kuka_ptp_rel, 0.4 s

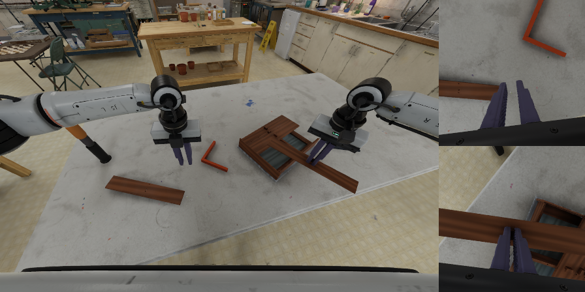R joints 79 63 -83 104 -95 89 -99, 446 -333 142, 0 0 -100, 66 75 0, 7. L joints 85 33 -90 103 -94 89 -105, 440 120 147, -1 1 -100, 9 -100 -1, 19. Torso joints 372. Base. Head 0 50. Camera 147 0 577, 64 0 -77, 0 -100 0

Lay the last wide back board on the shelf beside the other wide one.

R: PTP_REL {A1 -0.50, A2 -8.40, A3 1.11, A4 -12.12, A5 -1.12, A6 0.50, A7 26.65}
R: GRIP(0.0)
